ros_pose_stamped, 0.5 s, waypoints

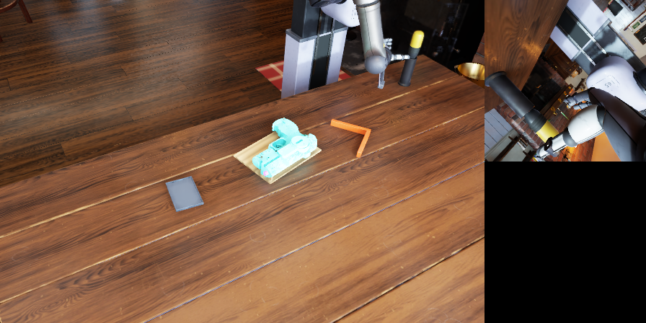R 327 0 157, 12 98 -13, -99 11 -6, 81, tips 13 -10 103, 17 85 105, 3 89 105, -10 90 102. Base. Camera 1255 -1183 884, -64 38 -67, 50 86 1
pose: {position: {x: 0.3273, y: 0.0003, z: 0.1571}, orientation: {x: -0.515, y: 0.547, z: 0.424, w: 0.506}}
gripper: {position: 0.0806}
thumb: {thumb_x: 0.0125, thumb_y: -0.0103, thumb_z: 0.1033}
index: {index_x: 0.0173, index_y: 0.0854, index_z: 0.1054}
middle: {middle_x: 0.0032, middle_y: 0.0893, middle_z: 0.1050}
ring: {ring_x: -0.0104, ring_y: 0.0902, ring_z: 0.1023}
base: {forward: 0.0000, left: 0.0000, turn_left: 0.000}

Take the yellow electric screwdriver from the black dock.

pose: {position: {x: 0.3182, y: 0.0108, z: 0.1518}, orientation: {x: -0.526, y: 0.531, z: 0.436, w: 0.502}}
thumb: {thumb_x: 0.0126, thumb_y: -0.0104, thumb_z: 0.1035}
index: {index_x: 0.0181, index_y: 0.0885, index_z: 0.1041}
middle: {middle_x: 0.0030, middle_y: 0.0892, middle_z: 0.1051}
ring: {ring_x: -0.0104, ring_y: 0.0893, ring_z: 0.1020}
base: {forward: -0.0001, left: 0.0001, turn_left: 0.000}
